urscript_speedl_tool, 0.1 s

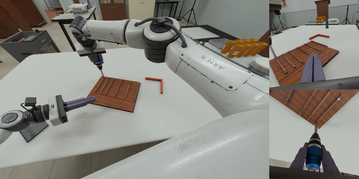R -237 332 515, -15 86 49, -96 0 -30, 37. L -219 390 259, 79 29 55, 58 -4 -81, 2. Base. Head -20 50. Camera 490, 0 77 64, 100 0 0

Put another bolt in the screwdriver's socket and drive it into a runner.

speedl(in_tool([0.003, 0.000, 0.005, 0.00, 0.00, 0.00]), a=5) # right
rq_move(200) # right
speedl(in_tool([0.029, 0.031, 0.098, 0.00, 0.43, 0.10]), a=5) # left
rq_move(255) # left
set_base([0.000, 0.000, 0.00])
set_head([0.00, 0.00])
